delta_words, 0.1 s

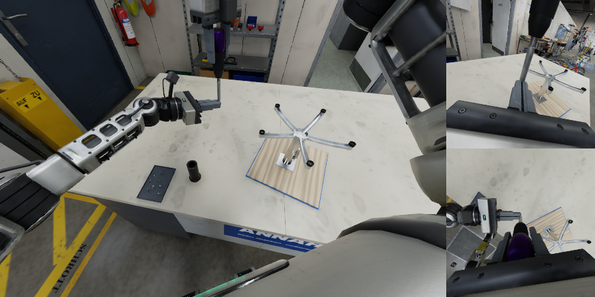R -13 163 452, 0 100 1, 71 0 70, 37. L -22 307 447, 87 19 46, 46 0 -89, 1. Base. Head -18 50. Camera 578, 0 77 64, 100 0 0

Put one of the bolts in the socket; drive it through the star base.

R up 1 away 1 cw 23 close 10 L right 0 tipaway 0 close 1 B500500500
